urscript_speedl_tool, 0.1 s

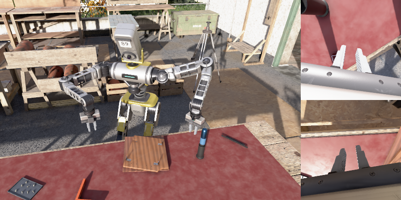R -359 862 1029, -1 100 0, 93 1 37, 25. L 280 909 1060, -1 100 -1, -75 0 66, 26. Base. Camera 1005, 0 53 85, 100 0 0

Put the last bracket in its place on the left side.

speedl(in_tool([0.000, 0.000, 0.000, 0.00, 0.00, 0.00]), a=5) # right
rq_move(196) # right
speedl(in_tool([-0.121, -0.003, 0.030, -0.02, -0.03, 1.72]), a=5) # left
rq_move(195) # left
set_base([0.000, 0.000, 0.00])
